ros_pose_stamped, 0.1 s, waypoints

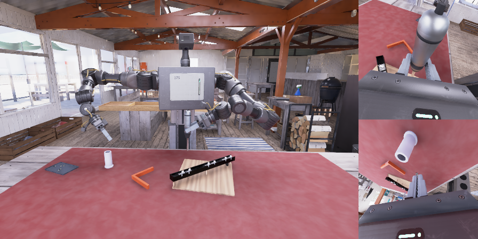R 232 -469 144, 21 57 -79, -91 -18 -37, 2. L 371 -33 228, -7 -88 -48, -100 8 0, 35. Base. Camera 1359 -188 527, -96 11 -24, 11 99 0
right_pose: {position: {x: 0.2324, y: -0.4694, z: 0.1445}, orientation: {x: -0.763, y: 0.560, z: 0.091, w: 0.310}}
right_gripper: {position: 0.0015}
left_pose: {position: {x: 0.3711, y: -0.0329, z: 0.2280}, orientation: {x: 0.582, y: -0.632, z: 0.346, w: 0.377}}
left_gripper: {position: 0.0354}
base: {forward: 0.0000, left: 0.0000, turn_left: 0.000}

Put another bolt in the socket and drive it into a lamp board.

right_pose: {position: {x: 0.2306, y: -0.4444, z: 0.1475}, orientation: {x: -0.822, y: 0.437, z: 0.051, w: 0.360}}
right_gripper: {position: 0.0000}
left_pose: {position: {x: 0.3595, y: -0.0539, z: 0.2301}, orientation: {x: 0.581, y: -0.632, z: 0.347, w: 0.378}}
left_gripper: {position: 0.0005}
base: {forward: 0.0001, left: 0.0001, turn_left: 0.000}
